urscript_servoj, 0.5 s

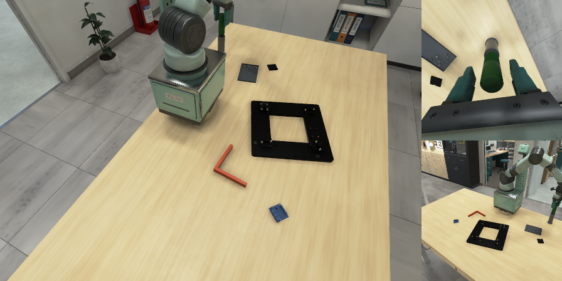R joints -71 44 37 102 -35 47 58, -63 458 199, 0 0 -100, -92 38 0, 62. Camera 394 -654 743, -26 55 -79, 91 42 -1
servoj([-1.2426, 0.7630, 0.6423, 1.7756, -0.6044, 0.8116, 1.0052])
rq_move(86)

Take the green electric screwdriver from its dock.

servoj([-1.2667, 0.8078, 0.6025, 1.7834, -0.6382, 0.7542, 1.0288])
